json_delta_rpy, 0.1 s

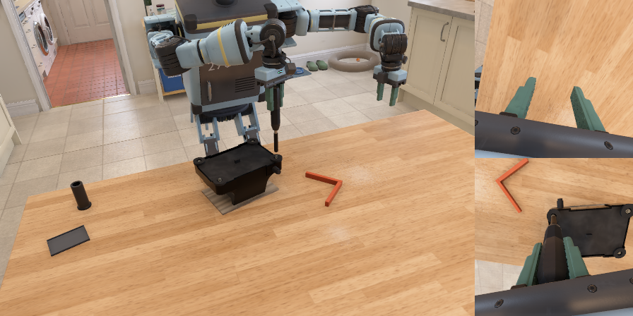R 538 7 1081, 1 0 -100, 39 -92 1, 29. L 418 499 952, 0 1 -100, 98 18 0, 51. Base. Camera 1506 -374 1550, -82 21 -53, 29 95 -7

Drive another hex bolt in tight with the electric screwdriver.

{"right": {"position": {"x": -2.9, "y": 2.5, "z": -2.6}, "rotation": {"roll": -0.5, "pitch": -0.5, "yaw": 0.0}, "grip": 0.00}}
